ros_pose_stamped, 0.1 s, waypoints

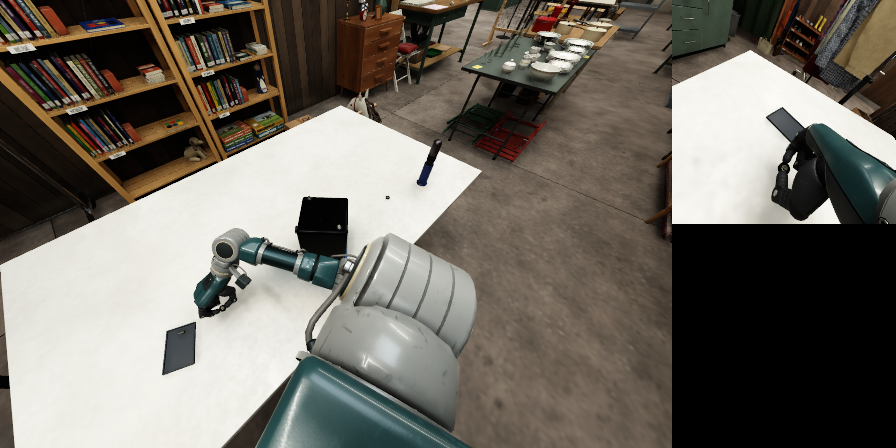R 467 -108 51, -10 11 -99, 43 90 5, 6, tips 17 31 106, 18 60 108, 7 44 71, -10 40 63, -21 39 57. Base. Head -64 52. Camera 86 -71 714, 27 -55 -79, -90 -44 0
pose: {position: {x: 0.4672, y: -0.1081, z: 0.0508}, orientation: {x: -0.221, y: -0.973, z: -0.041, w: 0.060}}
gripper: {position: 0.0055}
thumb: {thumb_x: 0.0172, thumb_y: 0.0314, thumb_z: 0.1065}
index: {index_x: 0.0180, index_y: 0.0600, index_z: 0.1083}
middle: {middle_x: 0.0068, middle_y: 0.0440, middle_z: 0.0705}
ring: {ring_x: -0.0096, ring_y: 0.0402, ring_z: 0.0632}
little: {little_x: -0.0211, little_y: 0.0393, little_z: 0.0571}
base: {forward: 0.0000, left: 0.0000, turn_left: 0.000}
head: {pan: -1.114, tilt: 0.909}

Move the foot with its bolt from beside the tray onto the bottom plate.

pose: {position: {x: 0.4499, y: -0.1464, z: 0.0929}, orientation: {x: -0.262, y: -0.962, z: -0.042, w: 0.060}}
gripper: {position: 0.0041}
thumb: {thumb_x: 0.0171, thumb_y: 0.0322, thumb_z: 0.1058}
index: {index_x: 0.0181, index_y: 0.0580, index_z: 0.1075}
middle: {middle_x: 0.0067, middle_y: 0.0440, middle_z: 0.0704}
ring: {ring_x: -0.0097, ring_y: 0.0403, ring_z: 0.0644}
little: {little_x: -0.0210, little_y: 0.0393, little_z: 0.0570}
base: {forward: 0.0001, left: 0.0003, turn_left: 0.000}
head: {pan: -1.106, tilt: 0.909}
